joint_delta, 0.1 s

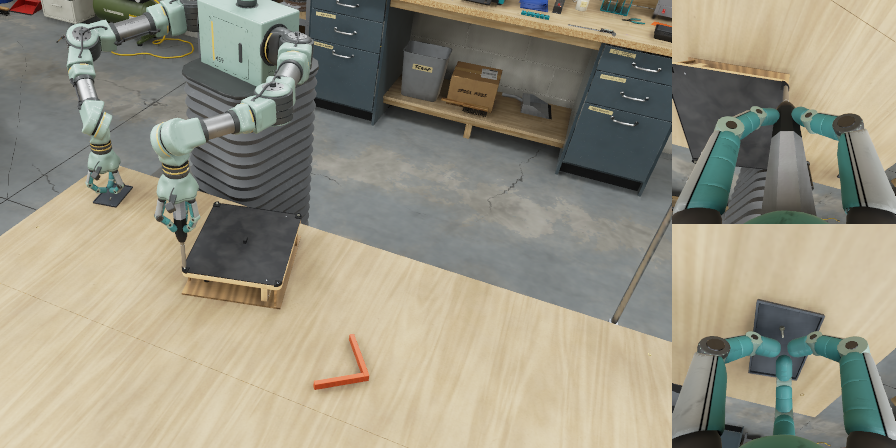R joints 85 22 -119 86 -112 69 -53, 517 -122 30, 0 0 -100, 18 -98 0, 10, tips 0 -13 132, 11 7 133, -12 7 133. L joints 94 37 -96 52 -120 107 -39, 635 374 233, 1 1 -100, 94 -35 1, 22, tips 0 18 145, 12 -8 146, -20 -13 146. Torso joints 393. Base. Camera 1358 1321 1162, -65 -45 -61, -61 79 8

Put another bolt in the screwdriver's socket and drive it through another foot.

R500500500500500500500499t500501500i500500500m501500500 L499498499493502502494485t502485492i474509483m526514484 B500500500
